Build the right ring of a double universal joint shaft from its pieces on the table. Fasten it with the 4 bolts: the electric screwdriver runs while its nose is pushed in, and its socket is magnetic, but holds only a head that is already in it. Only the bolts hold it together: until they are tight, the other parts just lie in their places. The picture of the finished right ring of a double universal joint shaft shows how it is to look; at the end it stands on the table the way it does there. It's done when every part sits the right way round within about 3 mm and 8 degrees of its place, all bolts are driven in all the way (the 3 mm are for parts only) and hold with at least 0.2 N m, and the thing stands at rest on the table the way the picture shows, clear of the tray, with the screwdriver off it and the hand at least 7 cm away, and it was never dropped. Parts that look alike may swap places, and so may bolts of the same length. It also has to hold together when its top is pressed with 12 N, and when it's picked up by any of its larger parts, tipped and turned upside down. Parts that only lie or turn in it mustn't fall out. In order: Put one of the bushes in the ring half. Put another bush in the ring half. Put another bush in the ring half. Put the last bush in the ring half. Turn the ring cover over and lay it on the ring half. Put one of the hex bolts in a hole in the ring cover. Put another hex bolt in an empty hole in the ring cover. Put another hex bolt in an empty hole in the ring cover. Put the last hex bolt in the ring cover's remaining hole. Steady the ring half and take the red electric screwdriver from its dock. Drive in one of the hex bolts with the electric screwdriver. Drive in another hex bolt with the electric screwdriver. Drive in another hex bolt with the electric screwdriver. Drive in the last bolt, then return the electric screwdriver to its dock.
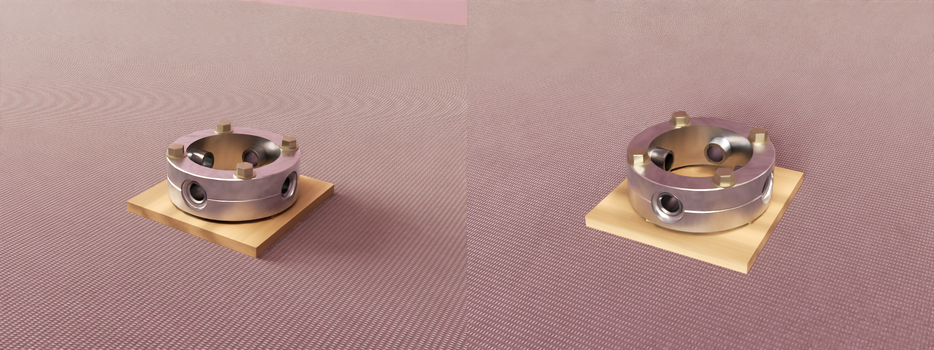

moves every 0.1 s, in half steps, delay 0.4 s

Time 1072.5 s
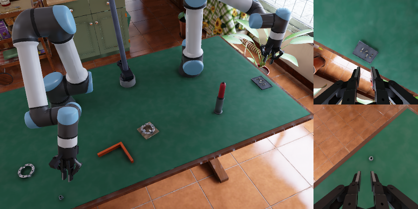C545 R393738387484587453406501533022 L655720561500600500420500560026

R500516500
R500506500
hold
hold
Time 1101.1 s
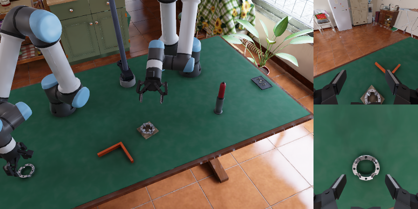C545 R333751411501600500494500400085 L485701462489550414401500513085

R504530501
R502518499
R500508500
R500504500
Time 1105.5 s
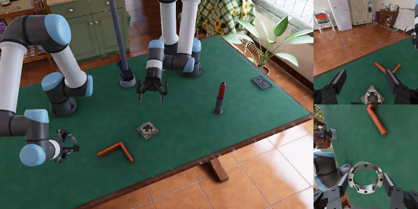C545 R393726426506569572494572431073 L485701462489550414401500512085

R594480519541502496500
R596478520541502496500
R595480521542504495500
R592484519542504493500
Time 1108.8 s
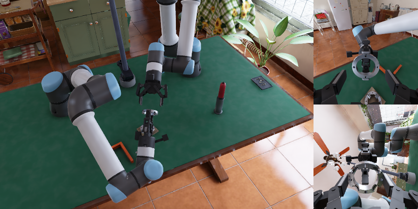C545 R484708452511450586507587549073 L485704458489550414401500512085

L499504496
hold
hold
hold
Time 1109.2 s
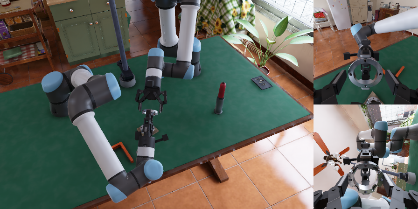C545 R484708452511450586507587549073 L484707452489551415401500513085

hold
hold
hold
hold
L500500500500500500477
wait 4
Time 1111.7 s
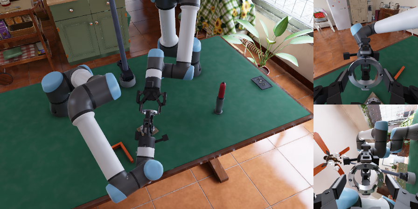C545 R484708452511450586507587549085 L484708452488551415401500513074

R448492487466500504500 L497516524524500497500
R446486496464500505500 L491534518534500496500
R445484498462500506500 L490542514538500494500
R446484496462500506494 L489540512536500495500
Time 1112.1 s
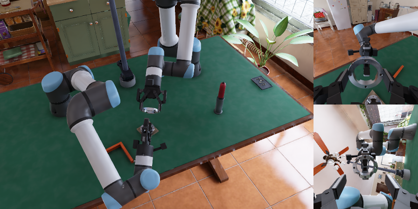C545 R481713443511454588506589546085 L484707455489552415401500513074

R448486495461500504500 L491540511536500495500
R451488497459500504500 L492542509538500494500
R450490495460498506500 L492544509538500494500
R446490494462498506495 L490544509538500494500
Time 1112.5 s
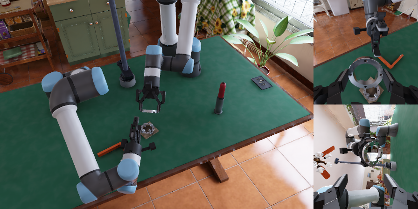C545 R469710441513478597503598522080 L483713459491570429401500513073

R446494496462500506500 L489544512536500495500
R446496496462500506500 L489544512536500495500
R446500496462498506500 L490544509536500495500
R444500496462498506495 L490544507539500496500
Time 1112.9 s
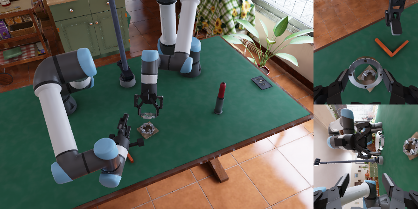C545 R458708440514506599499600494074 L481723461494587451401500513074

R445500498462498506500 L490542507534500496500
R446500496462500506500 L492540507530500497500
R446500494462500506500 L495536504520500498500
R445500492462498506495 L498532501
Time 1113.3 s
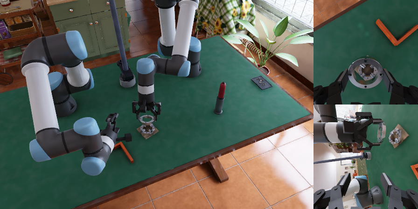C545 R445707439513533594495594468069 L478733463497597477401501513074

R446500494462498506500 L500522500
R446500496462498506500 L500508500500500500500
R444500495462498506500 L500500500
R444504495462500506495
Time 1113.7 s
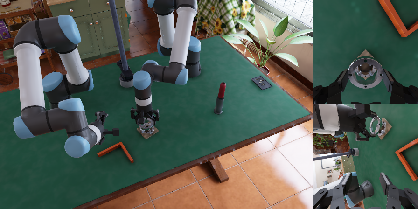C545 R433707438512557581492582443064 L476742464500600499401500513074

R446508494462500506500
R448510493462498506500
R446512494462498506500
R446512494462500506500
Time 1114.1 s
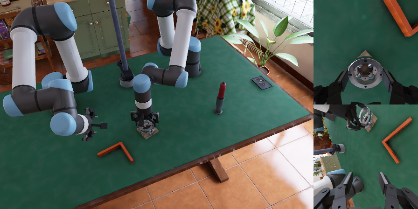C545 R421707436509578562490563423059 L476745464500600500401500513074

R446512494463500508500
R444514496463498508500
R451514497466498506500
R457510497468500506492
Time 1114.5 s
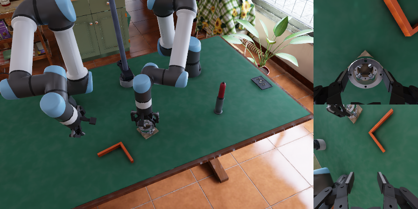C545 R409710434506592539488539409054 L476745464500600500401500513074

R466508498476500503500
R479506498484498503500
R489504499492498502500
R496500501496500501500
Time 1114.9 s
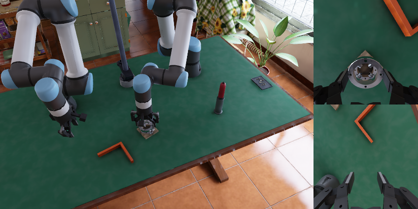C545 R397713433503599513487513402054 L476745464500600500401500513074

hold
hold
hold
hold
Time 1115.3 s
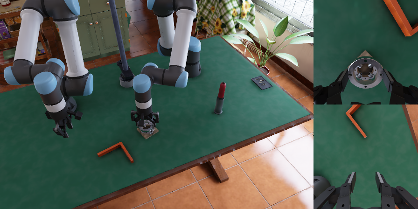C545 R392714433501600500487500401046 L476745464500600500401500513074

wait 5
L501502502
L503508510
L505516517
L507526523503500501500
L506532525
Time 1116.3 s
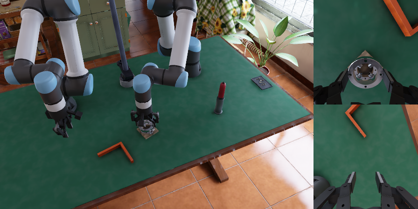C545 R392714433501600500487500401046 L476745464500600500401500513074

L503528516
L502522506
hold
hold
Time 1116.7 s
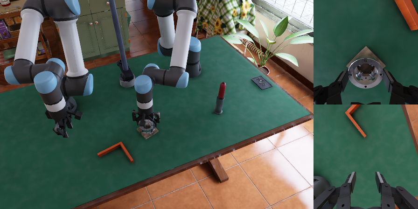C545 R392714433501600500487500401046 L478750468500600501401499513074

L501500502
L499502503
hold
L498502501
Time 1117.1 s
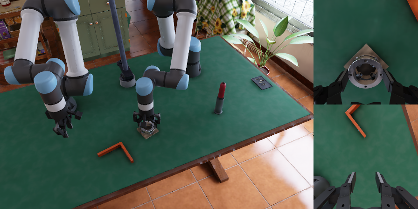C545 R392714433501600500487500401046 L478753470499600501401499513074

hold
L497500499
hold
hold
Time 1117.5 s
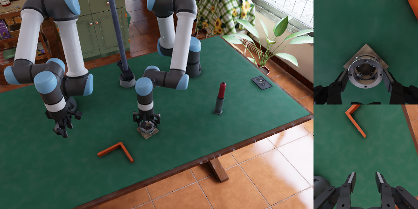C545 R392714433501600500487500401046 L478754470500600501401499513074

L502502499
hold
hold
L503500501
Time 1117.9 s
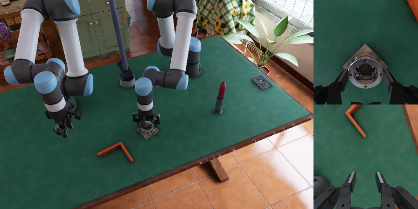C545 R392714433501600500487500401046 L477754470500600501401499513074

hold
hold
L498500501
L498502501
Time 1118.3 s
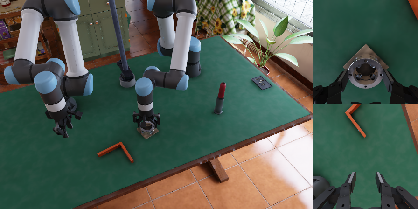C545 R392714433501600500487500401046 L478754470499600501401499513074

L498502501
L497500499
hold
hold
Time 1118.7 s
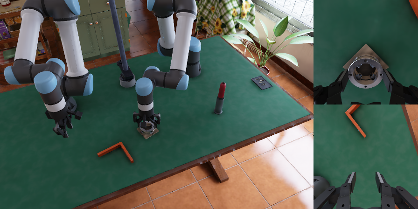C545 R392714433501600500487500401046 L478754470499600501401499513074

hold
L502500499
L503502501
L501504502
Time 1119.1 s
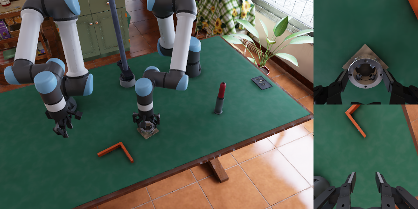C545 R392714433501600500487500401046 L477754470500600501401499513074

hold
L500504500
hold
hold
hold
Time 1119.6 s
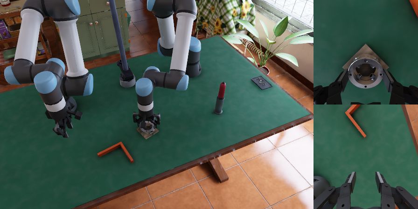C545 R392714433501600500487500401046 L478755470499600501401499513074

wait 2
L500502500500500500514
hold
L500500500
L500492500
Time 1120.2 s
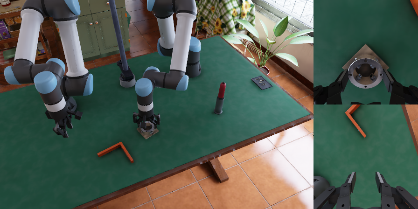C545 R392714433501600500487500401046 L478755470500600501401500513074

L500484500
L500472500
L500460500
L500452500
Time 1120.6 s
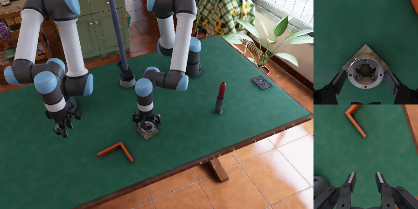C545 R392714433501600500487500401046 L478755470500600501401500513085

L500456500
L500466500
L501478502
hold
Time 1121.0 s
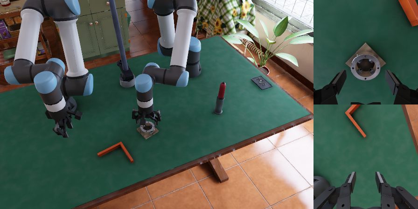C545 R392714433501600500487500401046 L478748470500600501401499513085

L500496500
hold
hold
hold
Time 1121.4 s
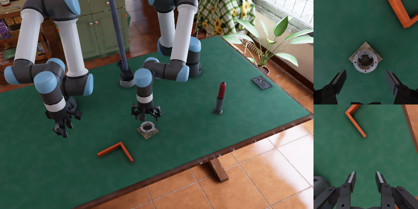C545 R392714433501600500487500401046 L478741470500600501401499513085

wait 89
L506500505500498500500
L512498513500496500496
L529496526500490500500
L549494541500484500493
L563488554500478500500
L569486560500474500497
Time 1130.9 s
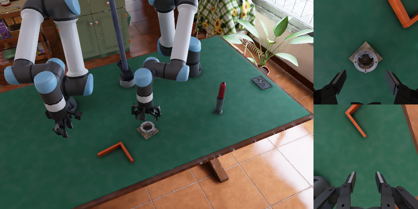C545 R392714433501600500487500401046 L478741471500600501401500513085

L574486563499472498500
L577488566501472497496
L580488567501472497500
L582490569501472497496
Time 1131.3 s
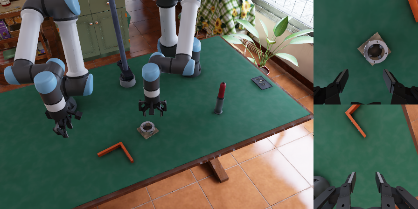C545 R392714433501600500487500401046 L488739479499600500400499501077

L584490566501472497500
L587490563502472499496
L588490560502472499500
L591492562501470497496
